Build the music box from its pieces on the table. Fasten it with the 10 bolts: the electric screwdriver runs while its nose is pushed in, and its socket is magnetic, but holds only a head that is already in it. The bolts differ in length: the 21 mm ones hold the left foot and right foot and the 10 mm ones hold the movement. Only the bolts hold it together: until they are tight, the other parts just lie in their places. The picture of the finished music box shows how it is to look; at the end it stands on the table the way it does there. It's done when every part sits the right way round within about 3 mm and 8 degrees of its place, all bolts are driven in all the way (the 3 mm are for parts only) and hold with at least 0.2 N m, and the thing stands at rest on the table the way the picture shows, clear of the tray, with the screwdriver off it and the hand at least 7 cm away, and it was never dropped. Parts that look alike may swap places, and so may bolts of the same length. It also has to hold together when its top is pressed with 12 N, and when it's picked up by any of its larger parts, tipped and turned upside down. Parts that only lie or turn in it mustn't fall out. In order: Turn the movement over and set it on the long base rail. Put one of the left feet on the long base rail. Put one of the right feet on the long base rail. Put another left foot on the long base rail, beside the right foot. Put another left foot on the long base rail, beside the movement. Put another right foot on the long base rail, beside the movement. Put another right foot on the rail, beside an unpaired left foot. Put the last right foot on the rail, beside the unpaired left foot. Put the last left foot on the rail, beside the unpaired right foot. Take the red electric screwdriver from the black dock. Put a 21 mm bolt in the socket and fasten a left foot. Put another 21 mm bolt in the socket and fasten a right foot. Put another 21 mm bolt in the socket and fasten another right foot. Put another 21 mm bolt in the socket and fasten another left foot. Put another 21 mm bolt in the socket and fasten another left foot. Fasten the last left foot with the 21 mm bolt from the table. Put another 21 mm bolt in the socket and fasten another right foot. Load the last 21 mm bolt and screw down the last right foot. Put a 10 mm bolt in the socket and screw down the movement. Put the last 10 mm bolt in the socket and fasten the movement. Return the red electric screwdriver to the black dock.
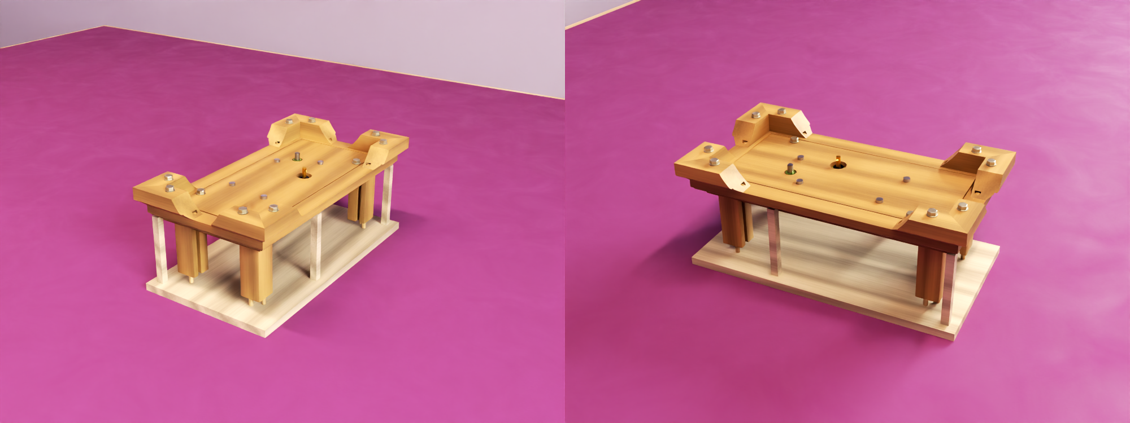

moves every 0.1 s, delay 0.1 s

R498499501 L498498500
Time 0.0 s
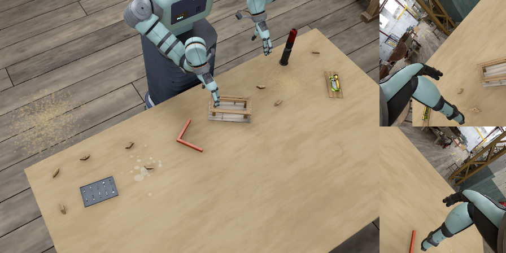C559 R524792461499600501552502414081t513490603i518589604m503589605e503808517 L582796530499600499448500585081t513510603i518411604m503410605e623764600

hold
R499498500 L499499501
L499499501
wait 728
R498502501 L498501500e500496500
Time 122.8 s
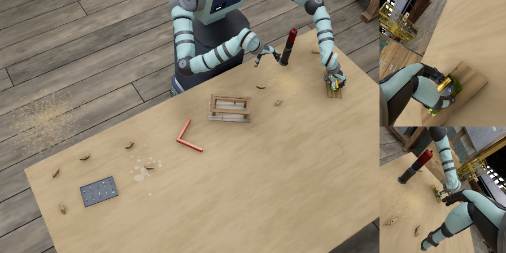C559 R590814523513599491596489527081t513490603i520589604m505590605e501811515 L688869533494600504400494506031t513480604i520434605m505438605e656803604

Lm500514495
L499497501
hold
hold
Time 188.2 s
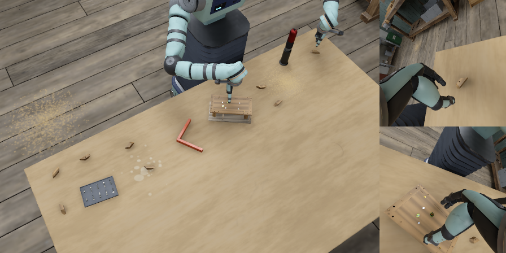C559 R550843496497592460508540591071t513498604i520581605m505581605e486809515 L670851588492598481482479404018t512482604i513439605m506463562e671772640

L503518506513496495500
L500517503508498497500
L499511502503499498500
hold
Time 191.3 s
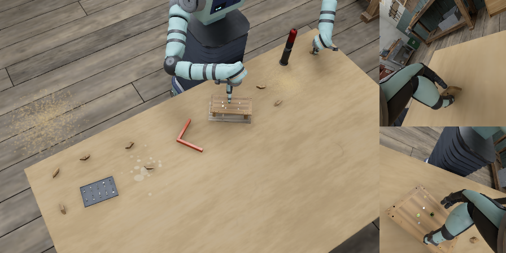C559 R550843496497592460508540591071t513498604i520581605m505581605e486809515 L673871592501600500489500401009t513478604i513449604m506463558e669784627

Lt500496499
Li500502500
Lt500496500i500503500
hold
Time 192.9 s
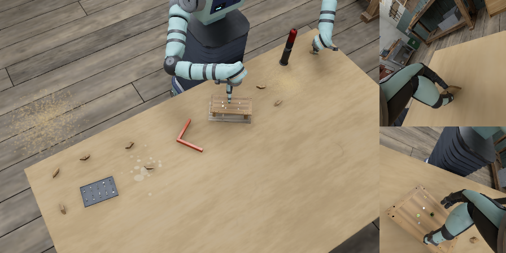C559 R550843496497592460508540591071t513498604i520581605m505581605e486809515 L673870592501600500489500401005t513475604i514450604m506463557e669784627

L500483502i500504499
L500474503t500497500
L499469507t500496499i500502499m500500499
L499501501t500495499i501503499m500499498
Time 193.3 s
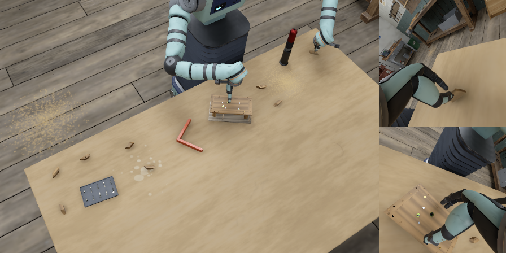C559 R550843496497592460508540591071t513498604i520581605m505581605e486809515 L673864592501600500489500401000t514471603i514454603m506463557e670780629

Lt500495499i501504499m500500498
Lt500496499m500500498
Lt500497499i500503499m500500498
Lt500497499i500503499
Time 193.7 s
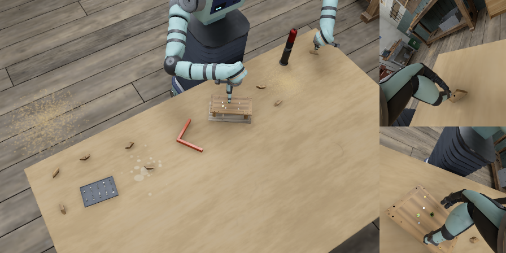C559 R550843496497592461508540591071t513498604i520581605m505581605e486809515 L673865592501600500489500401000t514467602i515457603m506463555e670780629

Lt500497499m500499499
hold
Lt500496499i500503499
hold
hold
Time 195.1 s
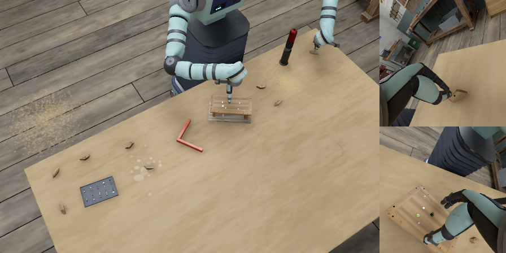C559 R550843496497592460508540591071t513498604i520581605m505581605e486809515 L673865592501600500489500401000t513468604i514455605m505463557e670780629

Lm500500502
Lm500500502
hold
Lm500500502
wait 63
L499497500500502500500t500505500i499495500
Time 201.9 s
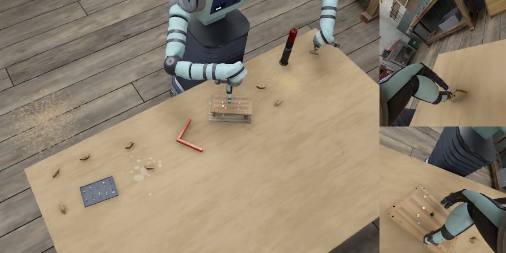C559 R550843496497592460508540591071t513498604i520581605m505581605e486809515 L673865592501600500489500401000t512470605i513451606m505463562e670780629

L498494500500504500500
L498492501500506500500
L498492501500506500500t500508500i500493500
L498493501500505500500t500508500i500492500
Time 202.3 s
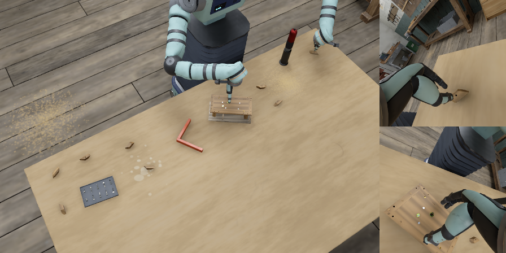C559 R550843496497592460508540591071t513498604i520581605m505581605e486809515 L672863592501600500484500401006t512474605i513447606m505463562e670779629

hold
hold
hold
hold
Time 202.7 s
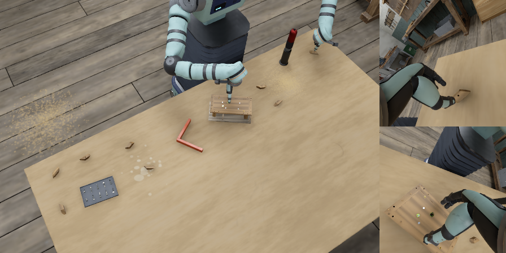C559 R550843496497592460508540591071t513498604i520581605m505581605e486809515 L672862592501600500479500402018t512482605i513439606m505463562e670777630

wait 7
L500500500
L500507499
L500513499
L500513499
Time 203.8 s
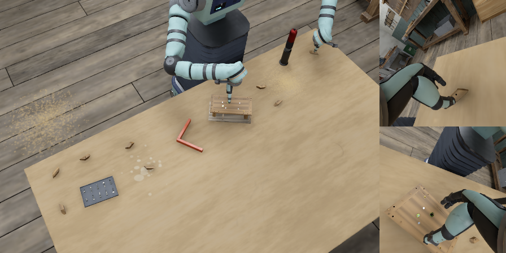C559 R550843496497592460508540591071t513498604i520581605m505581605e486809515 L672864592501600500480500402018t512482605i513439606m505463562e670778629

L499511499
L499511501
L499509501
L499505502
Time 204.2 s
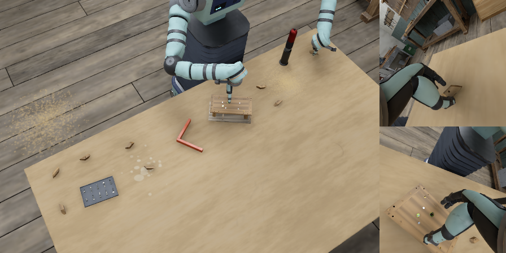C559 R550843496497592460508540591071t513498604i520581605m505581605e486809515 L672870592501600500480500402018t512482605i513439606m505463562e669783627

L500500503
L500497504
L500496505
L500496504
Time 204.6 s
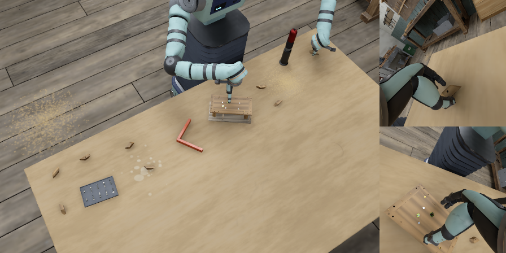C559 R550843496497592460508540591071t513498604i520581605m505581605e486809515 L673871593501600500479500402018t512482605i513439606m505463562e670783627

L500495504
L500495504
L499496503
L499496501
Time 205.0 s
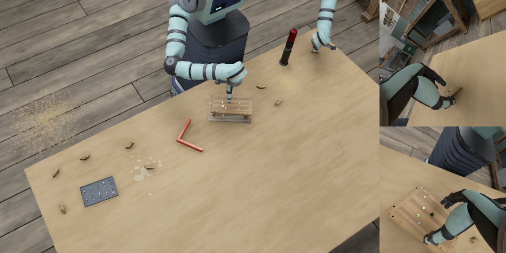C559 R550843496497592460508540591071t513498604i520581605m505581605e486809515 L673870594501600500479500402018t512482605i513439606m505463562e670782629

L499496498
L498497496
L498498496
hold
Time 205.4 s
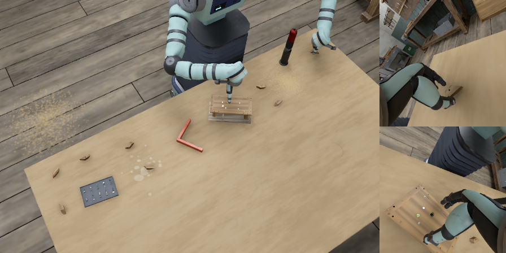C559 R550843496497592460508540591071t513498604i520581605m505581605e486809515 L672869593501600500479500402018t512482605i513439606m505463562e670782629

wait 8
Lt501499500i500501500
L499501501499501500500
L499505501499502500500t500499500
L500504501500502500500
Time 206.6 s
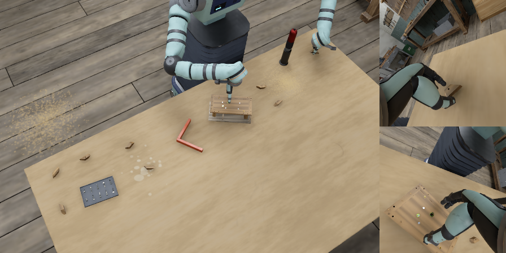C559 R550843496497592460508540591071t513498604i520581605m505581605e486809515 L672869593501600499479500402017t513481605i513440606m505463562e670782628

hold
L499499501
Lt500498500i500503500
Lt500492500i500508500
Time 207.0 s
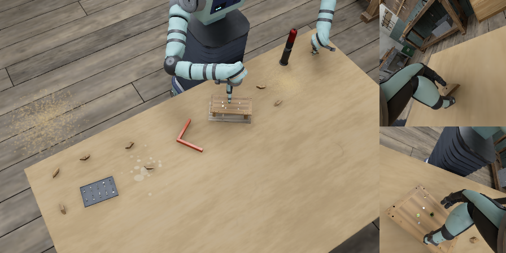C559 R550843496497592460508540591071t513498604i520581605m505581605e486809515 L672871593501600499477500403017t513481605i513440606m505463562e670783628

Lt500495500i500506500
Lt500494498i500506498m500500499
Lt501490497i501510497m500500497
Lt501488497i502511497
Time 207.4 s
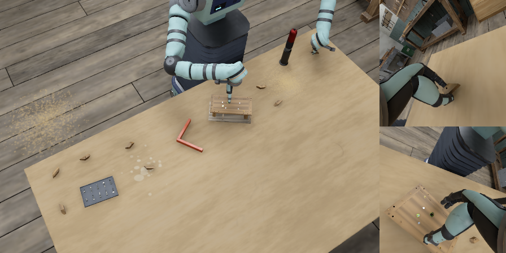C559 R550843496497592460508540591071t513498604i520581605m505581605e486809515 L672871593501600499477500403007t513475604i513447605m505463562e670783628

Lt501490498m500500497
Lm500500497
hold
Lm500500497
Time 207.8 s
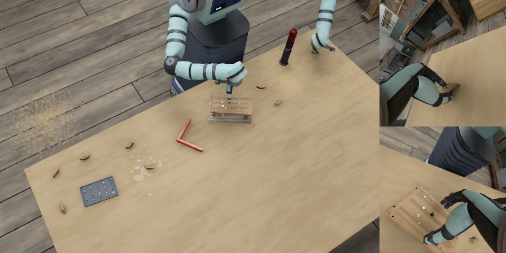C559 R550843496497592460508540591071t513498604i520581605m505581605e486809515 L672871593501600499477500403005t513473604i514448605m505463558e670783628

hold
Lm500500498
Lm500500498
Lm500500498
Lm500499498
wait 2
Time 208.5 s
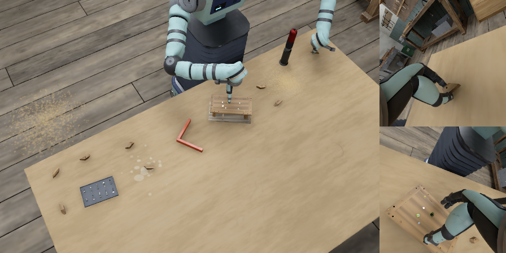C559 R550843496497592460508540591071t513498604i520581605m505581605e486809515 L672871593501600499477500403005t513473604i514448605m505462553e670783628

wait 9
Lt502490497
hold
hold
hold
hold
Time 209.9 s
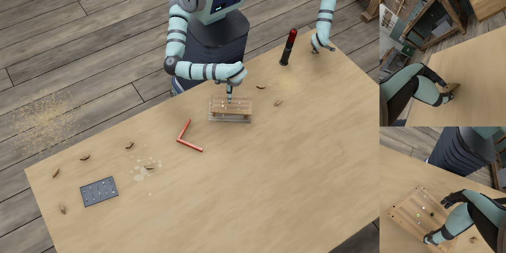C559 R550843496497592460508540591071t513498604i520581605m505581605e486809515 L672871593501600499477500403005t514473604i514448605m505462553e670783628

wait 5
Lt501491497
hold
hold
hold
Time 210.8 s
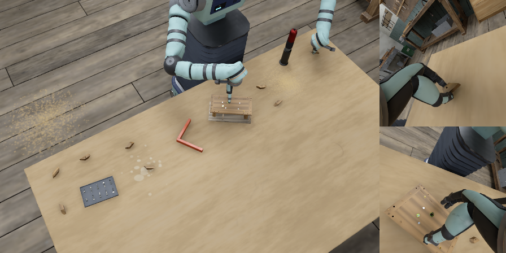C559 R550843496497592460508540591071t513498604i520581605m505581605e486809515 L672871593501600499477500403005t514473604i514448605m505462553e670783628

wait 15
L499497500
L499491500
L499484501
L499476503
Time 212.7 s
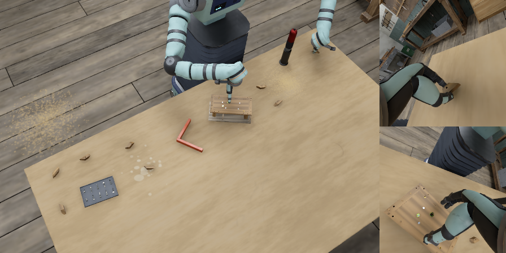C559 R550843496497592460508540591071t513498604i520581605m505581605e486809515 L672868592501600499477500403005t514473604i514448605m505462553e670782628

L499469505
L498465515
L496464525
L496467532
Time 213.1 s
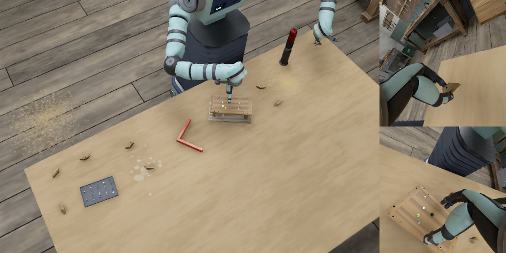C559 R550843496497592461508540591071t513498604i520581605m505581605e486809515 L672855597501600499477499403005t514473604i514448605m505462553e670774634

L497471537
L497474539
L497476541
L497477542
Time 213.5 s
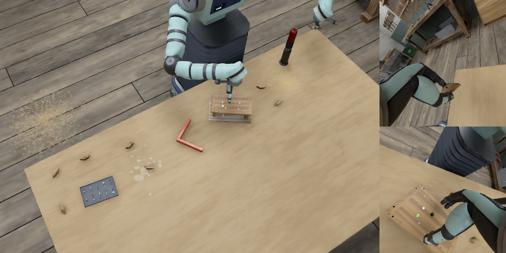C559 R550843496497592460508540591071t513498604i520581605m505581605e486809515 L671843613501600498477499403005t514473604i514448605m505462553e669765652

L496476543
L496477541
L495479536
L496483527
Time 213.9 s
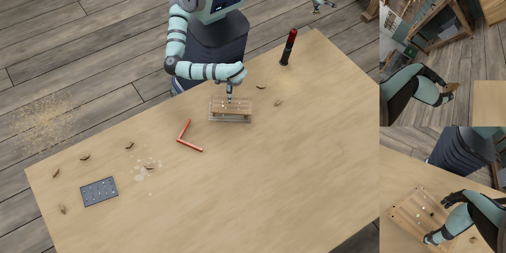C559 R550843496497592460508540591071t513498604i520581605m505581605e486809515 L669833631501600498477499403005t514473604i514448605m505462553e664763674

L497487518
L498492510
hold
hold
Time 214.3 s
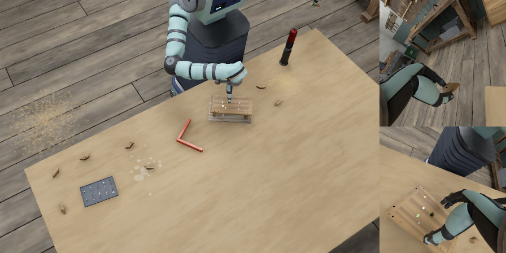C559 R550843496497592460508540591071t513498604i520581605m505581605e486809515 L669829638501600499477499403005t514473604i514448605m505462553e659764684

hold
hold
B500495500
B500484500
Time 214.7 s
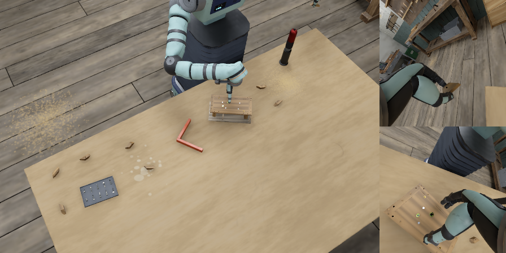C559 R550843496497592460508540591071t513498604i520581605m505581605e486809515 L669829638501600499477500403005t514473604i514448605m505462553e659764684

B500470500
B500459501
B500450501
B500443500
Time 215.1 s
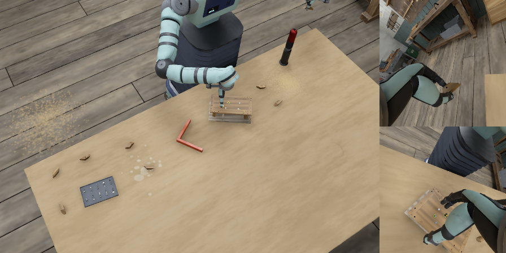C559 R538843488497592460508540591071t513498604i520581605m505581605e476809509 L656829630501600499477500403005t514473604i514448605m505462553e649764678

B500440500
B500440501
B500443501
B500449500
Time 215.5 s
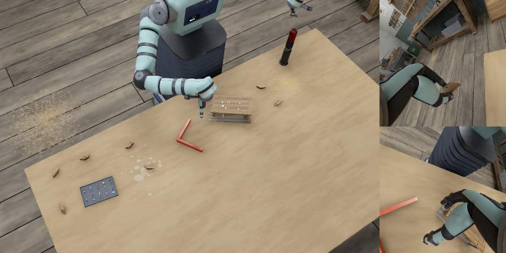C559 R516843475497592460508540591071t513498604i520581605m505581605e454809495 L634829617501600499477500403005t514473604i514448605m505462553e627764665

B500458500
B500470500
B500483500
hold
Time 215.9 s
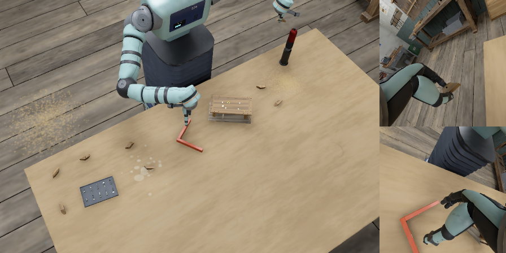C559 R501843465497592461508539592071t513498604i520581605m505581605e439809485 L619828607501600500477500403005t514473604i514448605m505462553e611764655

hold
hold
hold
hold
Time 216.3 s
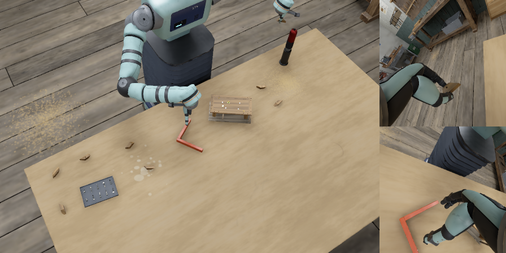C559 R502842466497592460507540591071t513498604i520581605m505581605e437809484 L620829608501600499477499403005t514473604i514448605m505462553e610764654

hold
Lt500491498
hold
hold
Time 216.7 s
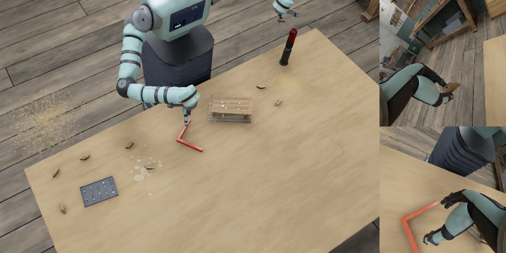C559 R501843466497592460508540591071t513498604i520581605m505581605e437809484 L619829608501600499477500403005t513473604i514448605m505462553e610764654

hold
Lt501491497
hold
hold
hold
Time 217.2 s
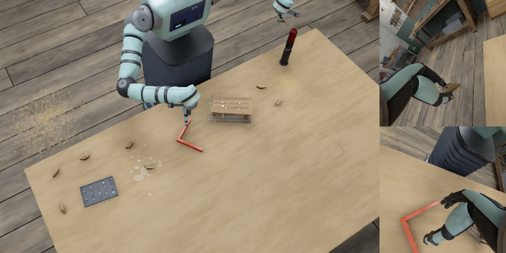C559 R501843466497592460508540591071t513498604i520581605m505581605e437809484 L619829608501600499477500403005t513473604i514448605m505462553e610764655

hold
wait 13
Lt502491497
hold
hold
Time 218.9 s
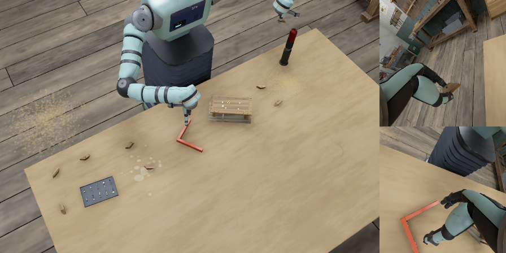C559 R501843466497592460508540591071t513498604i520581605m505581605e437809484 L619829608501600499477500403005t514473604i514448605m505462553e610764655

hold
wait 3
Lt500491498
hold
hold
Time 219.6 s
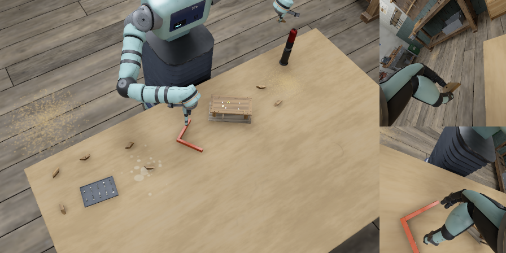C559 R501843466497592460508540591071t513498604i520581605m505581605e437809484 L619829608501600499477500403005t514473604i514448605m505462553e610764655

hold
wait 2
Lt501491497
hold
hold
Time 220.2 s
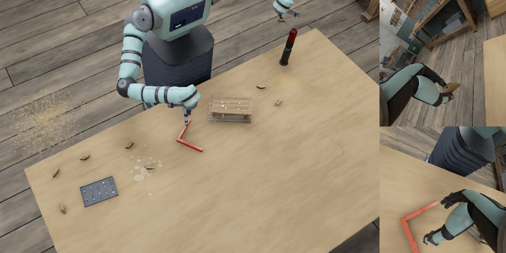C559 R501843466497592460508540591071t513498604i520581605m505581605e437809484 L619829608501600499477500403005t514473604i514448605m505462553e610764655

Li501510496
hold
hold
Li501509497
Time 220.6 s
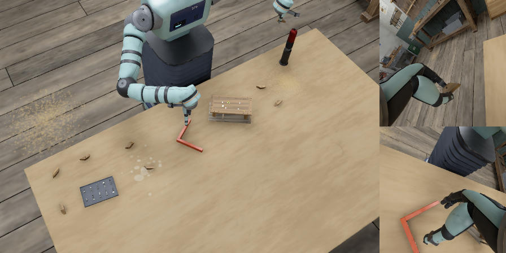C559 R501843466497592460508540591071t513498604i520581605m505581605e437809484 L619829608501600499477500403005t514473604i514449605m505462553e610764655

hold
hold
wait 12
Lt500490497
hold
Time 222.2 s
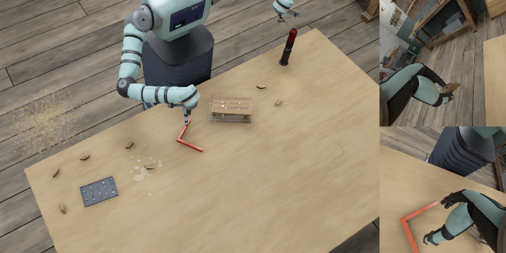C559 R501843466497592460508540591071t513498604i520581605m505581605e437809484 L619829608501600499477500403005t514473604i513449605m505462553e610764655

hold
hold
hold
hold
hold
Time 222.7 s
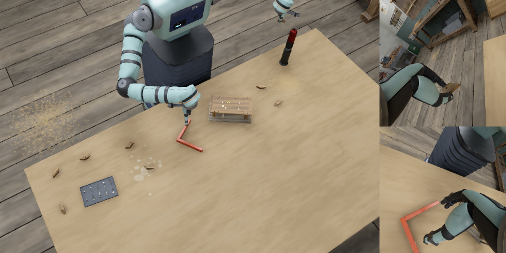C559 R501843466497592460508540591071t513498604i520581605m505581605e437809484 L619829608501600499477500403005t513473604i513449605m505462553e610764655

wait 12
Lt501490497
hold
hold
hold
hold
hold
L497499496500499500500
L494500486500496500500
L490501475500492500500
L486501465500489500500
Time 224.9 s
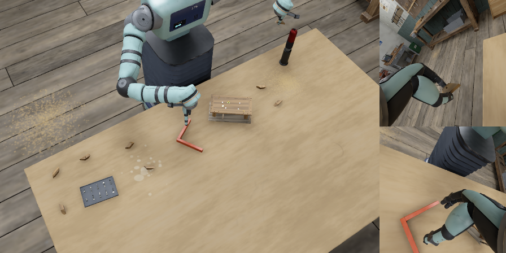C559 R501842466497592460508540591071t513498604i520581605m505581605e437809484 L618830603501600500482500402005t513473604i513449605m505462553e611763651

L483501459500487500500
L480500456499485500500
L479500455499484500500
L480500454499483500500
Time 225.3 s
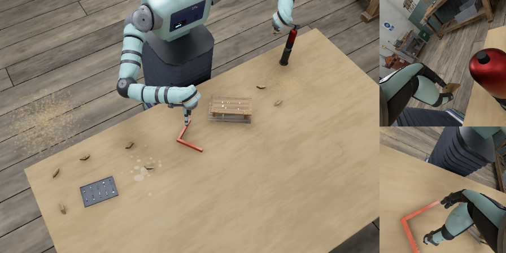C559 R501843466497592460507540591071t513498604i520581605m505581605e437809484 L610831585502600500503500400005t513473604i513449605m505462553e618761631

L481499454499483501500
L482499454499483501500
L483499455499482500500
L483499457499482500500
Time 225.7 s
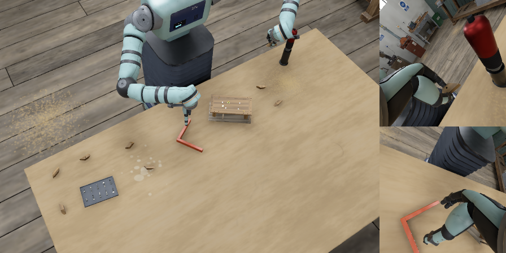C559 R501843466497592460507540591071t513498604i520581605m505581605e437809484 L602831564501600501528500404005t513473604i513449605m505462553e620764610

L483499458499482501500
L483500458499482500500
L483500458499482500500
L484500459499482500500
